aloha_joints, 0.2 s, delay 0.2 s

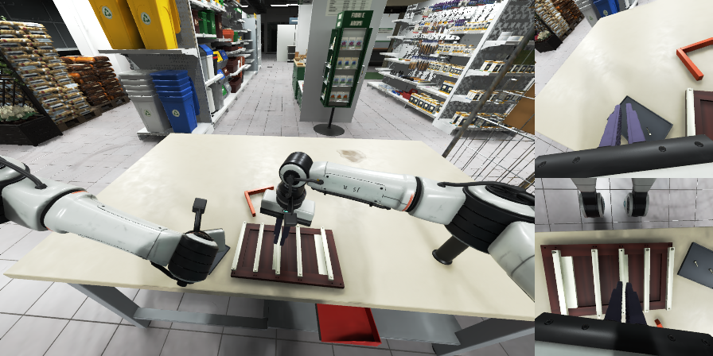R joints 81 16 -89 86 -97 83 -99, 469 -8 58, -1 10 -100, 20 98 9, 7. L joints 91 36 -118 130 -142 102 117, 452 244 79, 60 42 -68, 38 -90 -22, 11. Torso joints 313. Base. Head 4 38. Camera 156 6 535, 79 6 -61, 7 -100 0
[1.587, 0.636, -2.068, 2.261, -2.479, 1.773, 2.050, 0.09, 1.407, 0.283, -1.546, 1.503, -1.686, 1.449, -1.723, 0.06, 0.313, 0.000, 0.000, 0.000, 0.071, 0.662]

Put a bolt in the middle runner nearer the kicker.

[1.646, 0.606, -2.125, 2.251, -2.428, 1.731, 1.781, 0.17, 1.349, 0.386, -1.486, 1.574, -1.675, 1.351, -1.500, 0.07, 0.313, 0.000, 0.000, 0.000, 0.069, 0.662]
